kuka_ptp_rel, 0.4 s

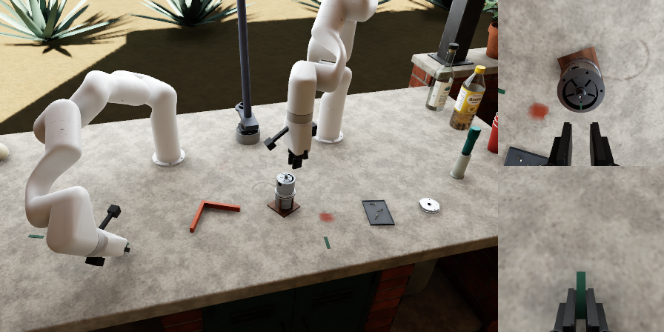R joints 126 -62 -130 74 -30 98 -153, 521 -509 41, -53 30 -80, 49 87 0, 9. L joints 44 0 -6 123 0 56 -42, 421 48 188, 0 0 -100, -98 -18 0, 17. Camera 1367 -335 930, -77 19 -61, 24 97 0

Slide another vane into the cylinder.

R: PTP_REL {A1 -1.07, A2 2.39, A3 1.93, A4 2.43, A5 2.58, A6 1.46, A7 3.66}
R: GRIP(4.4)
L: PTP_REL {A1 -0.27, A2 1.92, A3 -0.06, A4 -3.98, A5 2.43, A6 4.67, A7 5.06}
